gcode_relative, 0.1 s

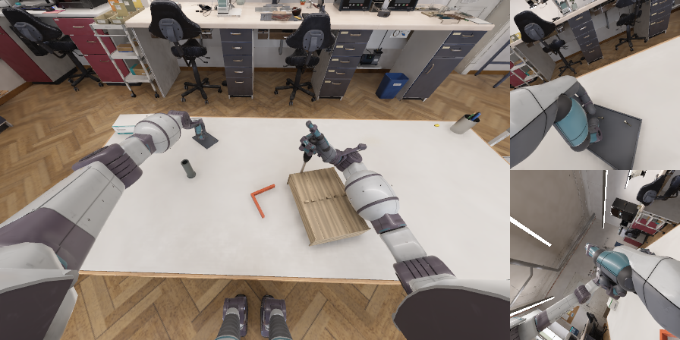R 550 -160 302, -60 74 29, 80 58 17, 0, tips 86 116 98, 31 48 92, 7 38 76. L 928 342 15, 0 -18 -98, -99 -10 2, 2, tips 24 -43 133, 27 -75 136, 8 -55 93. Base. Camera 122 2 762, 59 1 -81, 2 -100 0

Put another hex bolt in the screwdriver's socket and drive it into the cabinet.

T1 G91 G1 X0.2 Y0.1 Z-0.3
T2 G91 G1 X0.0 Y0.0 Z0.0 A0.0 B0.0 C0.0 S1.4
